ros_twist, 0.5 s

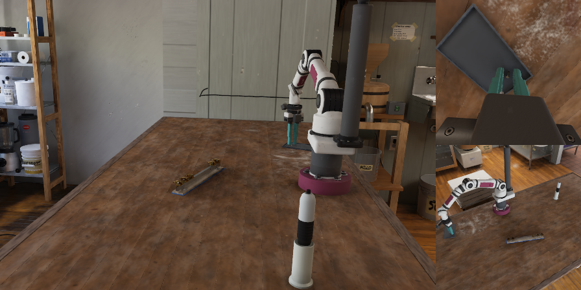R 64 -514 25, -1 1 -100, 91 42 0, 16. Camera 251 1308 470, 8 -96 -25, -100 -9 2

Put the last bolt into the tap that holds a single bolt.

twist: {linear: {x: 0.001, y: 0.001, z: -0.015}, angular: {x: 0.00, y: 0.00, z: 0.00}}
gripper: {position: 0.024}
